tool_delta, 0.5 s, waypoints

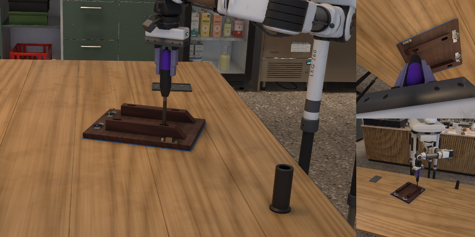R -15 384 1587, 1 100 0, -93 1 36, 31. Base. Camera 591, 1 31 95, 100 -5 0

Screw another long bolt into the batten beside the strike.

R499501504500500500469
